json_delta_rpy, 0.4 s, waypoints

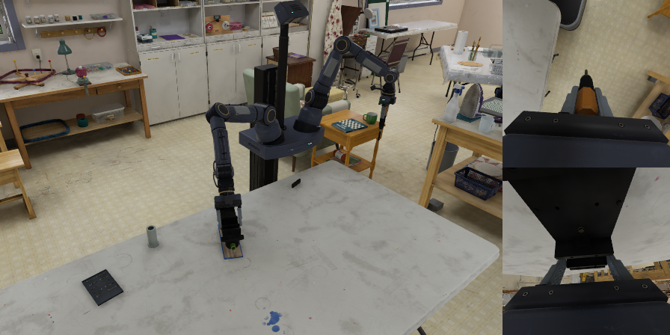R 504 -714 109, 63 -30 -72, 43 90 0, 73. L 402 398 303, -1 0 -100, -25 97 1, 28. Base. Camera 1536 -1383 1081, -69 52 -50, 60 80 1

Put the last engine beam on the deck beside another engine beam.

{"right": {"position": {"x": -1.5, "y": -0.9, "z": -1.4}, "rotation": {"roll": 0.3, "pitch": -0.3, "yaw": 0.0}, "grip": 0.54}, "left": {"position": {"x": 0.0, "y": -0.2, "z": 0.9}, "grip": 0.00}}
